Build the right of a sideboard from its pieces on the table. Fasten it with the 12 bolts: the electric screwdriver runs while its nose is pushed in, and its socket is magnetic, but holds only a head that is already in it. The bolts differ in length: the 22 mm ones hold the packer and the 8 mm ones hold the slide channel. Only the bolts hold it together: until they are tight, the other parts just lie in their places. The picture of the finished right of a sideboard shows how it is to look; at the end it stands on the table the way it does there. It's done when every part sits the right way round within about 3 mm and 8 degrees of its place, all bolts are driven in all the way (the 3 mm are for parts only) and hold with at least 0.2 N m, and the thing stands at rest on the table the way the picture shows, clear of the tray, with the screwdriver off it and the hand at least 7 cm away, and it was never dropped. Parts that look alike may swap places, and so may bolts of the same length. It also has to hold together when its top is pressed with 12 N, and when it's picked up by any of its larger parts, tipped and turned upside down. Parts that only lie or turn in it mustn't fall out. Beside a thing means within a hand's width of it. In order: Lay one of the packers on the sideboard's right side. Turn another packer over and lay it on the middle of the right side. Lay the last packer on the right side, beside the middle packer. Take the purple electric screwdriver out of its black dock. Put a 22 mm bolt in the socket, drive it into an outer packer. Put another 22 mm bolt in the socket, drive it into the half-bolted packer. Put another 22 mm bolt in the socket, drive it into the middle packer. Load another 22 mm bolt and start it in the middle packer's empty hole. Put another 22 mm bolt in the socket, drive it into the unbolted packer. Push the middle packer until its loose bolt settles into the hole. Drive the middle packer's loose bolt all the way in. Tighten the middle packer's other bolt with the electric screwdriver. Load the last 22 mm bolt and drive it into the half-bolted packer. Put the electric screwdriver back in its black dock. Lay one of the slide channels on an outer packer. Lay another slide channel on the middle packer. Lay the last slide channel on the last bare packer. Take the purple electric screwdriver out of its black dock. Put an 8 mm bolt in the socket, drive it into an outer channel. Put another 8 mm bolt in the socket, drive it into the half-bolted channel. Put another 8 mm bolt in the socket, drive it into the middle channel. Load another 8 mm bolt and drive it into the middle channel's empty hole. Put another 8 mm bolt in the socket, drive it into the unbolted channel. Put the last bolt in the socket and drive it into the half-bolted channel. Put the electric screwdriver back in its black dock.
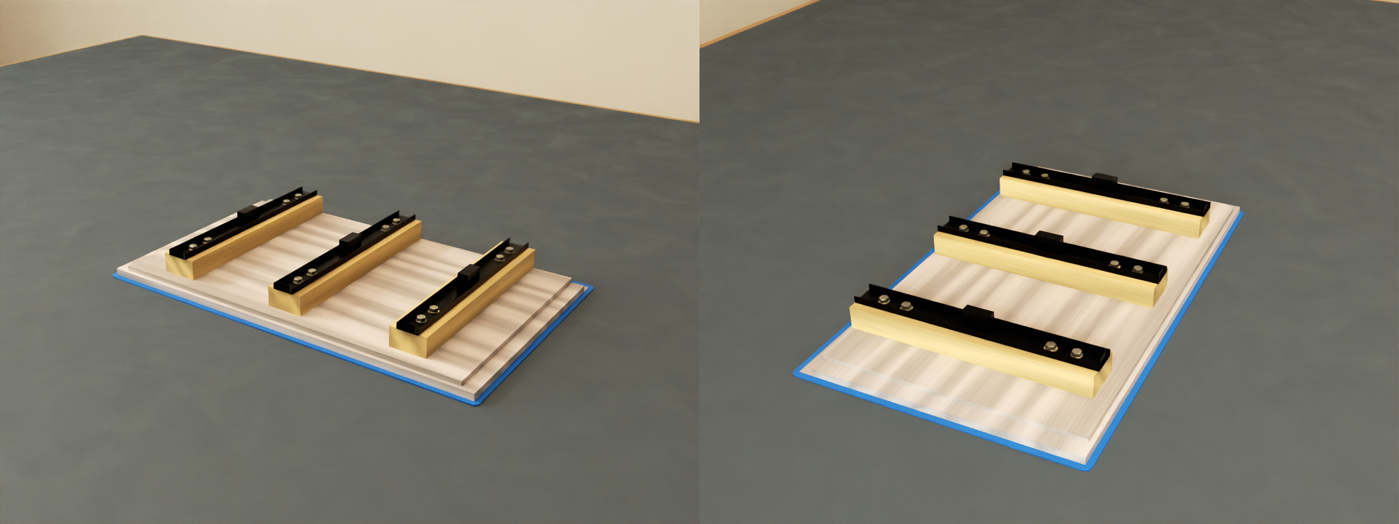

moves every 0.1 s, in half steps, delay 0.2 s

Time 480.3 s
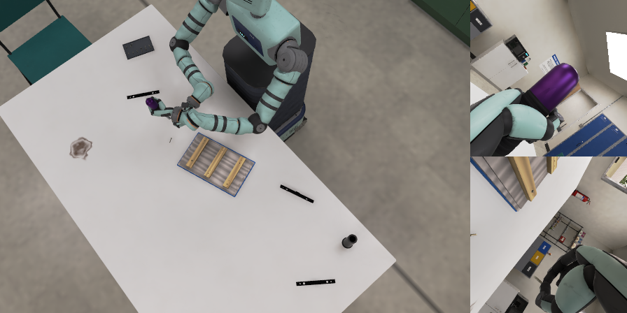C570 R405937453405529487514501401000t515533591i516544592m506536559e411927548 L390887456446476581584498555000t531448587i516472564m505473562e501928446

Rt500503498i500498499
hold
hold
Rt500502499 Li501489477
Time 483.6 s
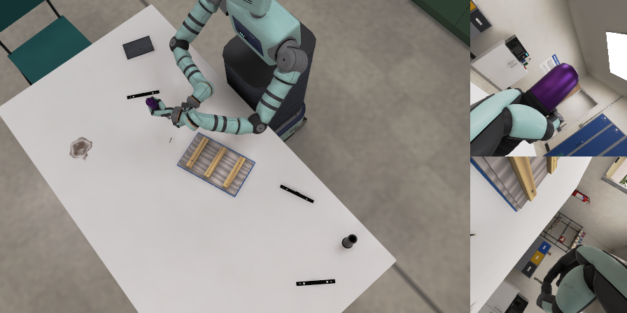C570 R405937453405529487514501401000t514534591i516545592m506536559e411927548 L390887456446476581584498555000t531448587i516472564m505473562e501928446

hold
Li501489477
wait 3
Ri501497498
hold
hold
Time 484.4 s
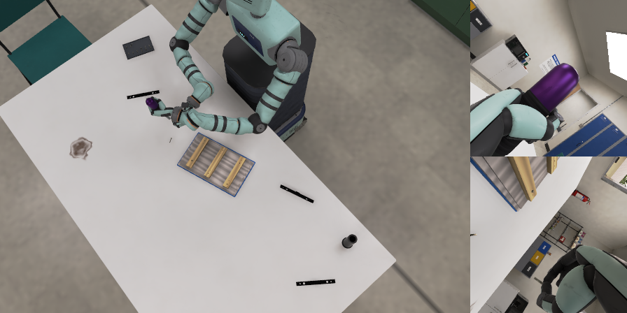C570 R405937453405529487514501401000t514534590i516545592m506536559e411927548 L390887456446476581584498555000t531448587i516472564m504473562e501928446

Li502490477
Rt501501500 Lm501490482
hold
hold
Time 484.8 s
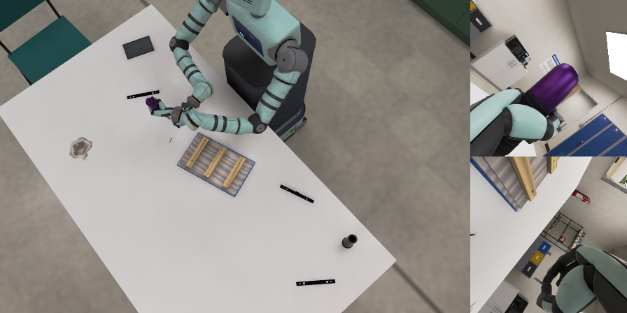C570 R405937453405529487514501401000t514534591i516544592m506536559e411927548 L390887456446476581584498555000t531448587i516472564m504473562e501928446

hold
Ri500498499
hold
hold
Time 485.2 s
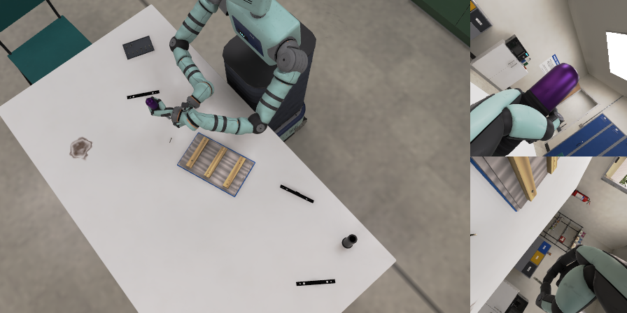C570 R405937453405529487514501401000t514533591i516544592m506536559e411927548 L390887456446476581584498555000t531448587i517472564m505473562e501928446

Li501489477
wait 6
Li500489477
hold
hold
hold
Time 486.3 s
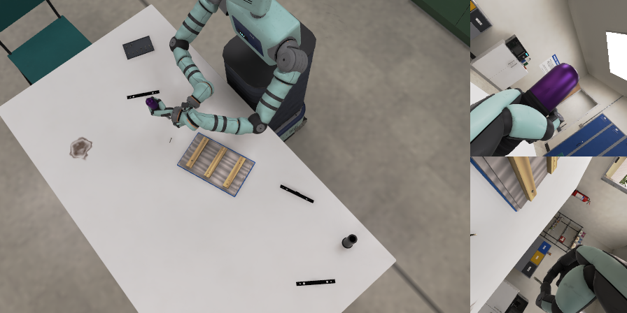C570 R405937453405529487514501401000t514533591i516544592m506536559e411927548 L390887456446476581584498555000t531448587i516472564m505473562e501928446

hold
hold
hold
Li501489477
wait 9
Li502490477
hold
Ri500499499
hold
hold
hold
Rt500502498
